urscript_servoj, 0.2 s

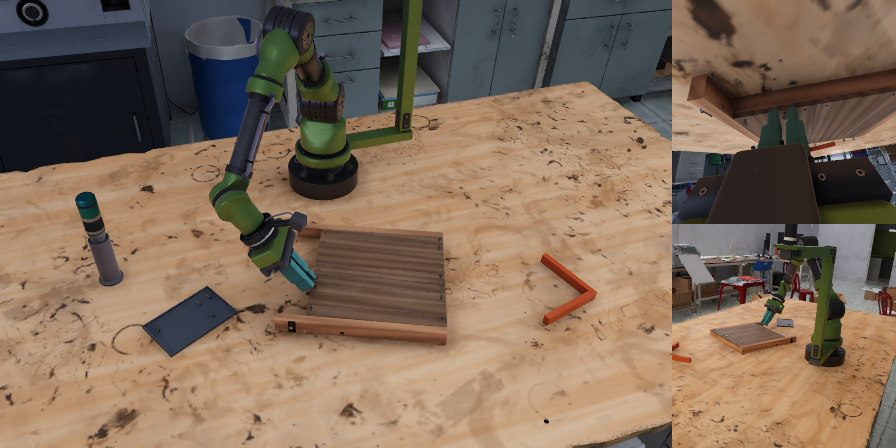R joints 31 35 -10 106 26 71 24, 376 -147 54, 22 52 -82, -92 40 0, 10. Camera 1163 -335 857, -74 23 -64, 30 95 0
servoj([0.5381, 0.6158, -0.1718, 1.8423, 0.4609, 1.2432, 0.4102])
rq_move(228)

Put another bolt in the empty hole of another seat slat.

servoj([0.5389, 0.6151, -0.1722, 1.8413, 0.4591, 1.2453, 0.4100])
